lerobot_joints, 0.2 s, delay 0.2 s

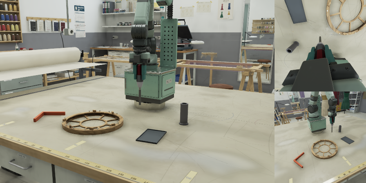R joints -37 16 -13 134 7 31 6, 299 112 240, 0 0 -100, 21 -98 0, 32. Camera 1460 827 465, -83 -52 -22, -53 85 0
{"j1.pos": -36.9, "j2.pos": 15.9, "j3.pos": -13.0, "j4.pos": 133.7, "j5.pos": 7.1, "j6.pos": 31.2, "j7.pos": 6.4, "grip.pos": 34}

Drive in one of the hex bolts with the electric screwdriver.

{"j1.pos": -20.2, "j2.pos": 17.3, "j3.pos": -14.1, "j4.pos": 136.8, "j5.pos": 9.0, "j6.pos": 26.8, "j7.pos": -13.0, "grip.pos": 0}
